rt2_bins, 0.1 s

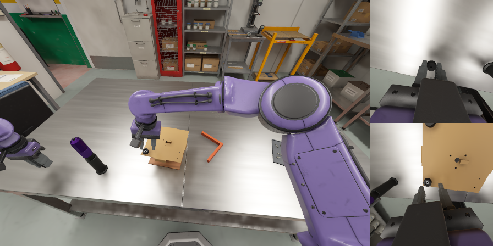R 452 132 145, 0 15 -99, 0 -99 -15, 36. L 439 582 63, 1 -2 -100, -2 -100 2, 23. Base. Head -3 45. Camera 130 0 588, 71 -3 -71, -5 -100 0

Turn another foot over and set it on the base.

0 123 113 133 159 129 130 159 122 119 140 123 129 129 255 128 128 128 128 128
